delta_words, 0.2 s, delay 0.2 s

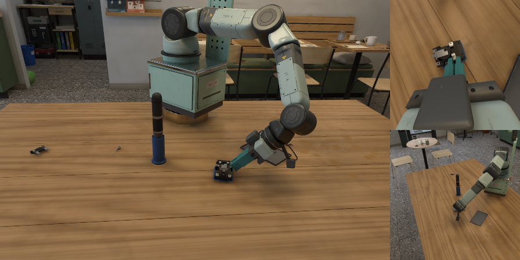R 137 473 714, -65 75 15, 26 3 96, 6. Camera 508, 1 45 89, 100 -3 0

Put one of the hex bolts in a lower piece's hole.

R down 2 close 6
